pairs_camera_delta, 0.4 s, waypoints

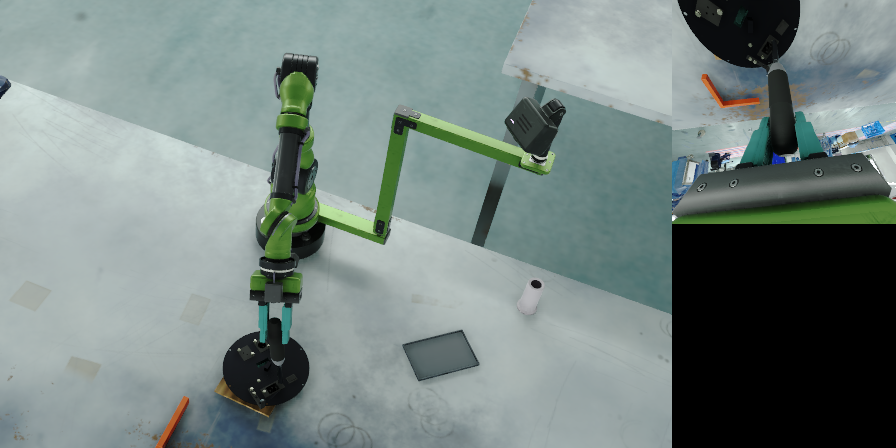R -118 215 1679, -5 98 19, 100 6 -7, 32. Camera 2383, 9 -66 -75

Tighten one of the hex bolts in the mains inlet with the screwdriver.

position x=+2 y=+2 z=+1 rotation rx=+0.4 ry=-0.3 rz=+0.3 grip=-32
